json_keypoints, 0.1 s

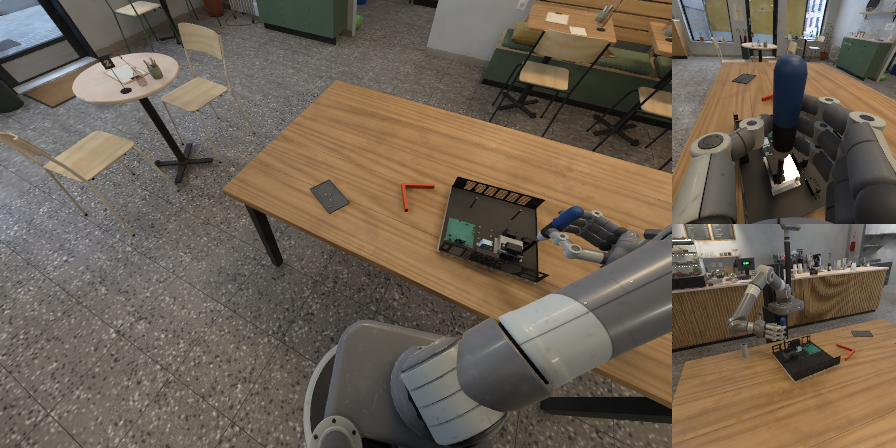R 507 -342 202, 53 83 -18, 84 -54 2, 25, tips 0 -24 175, 30 24 177, 0 25 177, -30 24 178. Base. Head 12 56. Camera 9 171 787, 55 12 -83, 21 -98 0
{"arm": {"points": [442.6, -440.5, 223.8, 487.8, -329.3, 201.3, 525.8, -353.7, 202.3], "thumb": [0.0, -24.0, 175.5], "index": [30.3, 24.3, 177.0], "middle": [0.0, 24.6, 177.2], "ring": [-30.3, 24.3, 177.8]}, "base": [0.0, 0.0, 0.000], "head": [0.209, 0.977]}

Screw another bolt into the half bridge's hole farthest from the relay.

{"arm": {"points": [442.7, -440.5, 223.6, 494.0, -333.3, 201.1, 519.6, -349.8, 201.8], "thumb": [0.0, -0.9, 166.3], "index": [30.3, 13.0, 173.1], "middle": [0.0, 12.1, 173.7], "ring": [-30.3, 9.3, 172.8]}}
